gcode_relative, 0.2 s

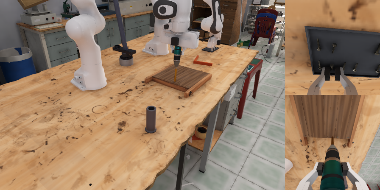R 457 -117 211, 0 -1 -100, 100 0 0, 35. L 392 653 16, 1 0 -100, 0 100 0, 10. Camera 935 -1072 560, -51 70 -50, 80 59 0

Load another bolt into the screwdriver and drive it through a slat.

T1 G91 G1 X0.0 Y0.0 Z0.0 A0.0 B0.0 C0.0 S0.3
T2 G91 G1 X0.0 Y0.0 Z0.0 A0.0 B0.0 C0.0 S6.7
